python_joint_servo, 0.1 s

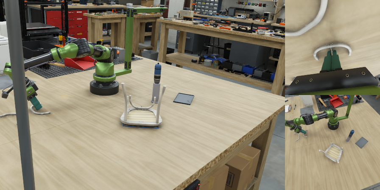R joints 57 70 -63 76 13 117 118, 14 -426 23, 7 45 -89, -99 16 0, 5. Camera 1208 -1032 596, -62 70 -36, 73 68 6
arm.servo_j([0.994, 1.228, -1.098, 1.324, 0.220, 2.044, 2.058])
arm.gripper.move(0.005)

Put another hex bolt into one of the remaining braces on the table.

arm.servo_j([1.041, 1.241, -1.061, 1.246, 0.142, 2.124, 2.048])
arm.gripper.move(0.000)
